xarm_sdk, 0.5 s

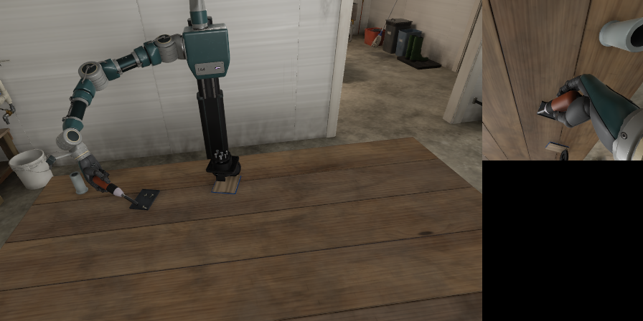R 553 -430 76, 50 79 -37, -20 -31 -93, 25, tips 15 25 124, 25 65 125, 6 65 125, -10 43 56, -22 42 51. Base. Camera 1510 27 761, -83 6 -56, 11 99 -6
arm.set_servo_cartesian([553.0, -430.1, 76.1, -111.6, 0.2, -32.5])
arm.set_gripper_position(224)
arm.move_thumb(15.0, 24.8, 124.4)
arm.move_index(25.2, 65.5, 125.2)
arm.move_middle(6.4, 64.8, 125.5)
arm.move_ring(-10.0, 43.0, 55.8)
arm.move_little(-21.7, 42.2, 50.7)
base.move(0.0, 0.0, 0.0)

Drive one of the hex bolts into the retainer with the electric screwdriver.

arm.set_servo_cartesian([550.1, -427.6, 51.8, -107.3, -0.1, -34.9])
arm.set_gripper_position(95)
arm.move_thumb(20.0, 55.8, 113.4)
arm.move_index(21.0, 47.6, 119.4)
arm.move_middle(6.2, 51.6, 120.1)
arm.move_ring(-10.2, 43.3, 55.6)
arm.move_little(-21.1, 41.6, 51.1)
base.move(-0.1, 0.0, 0.0)
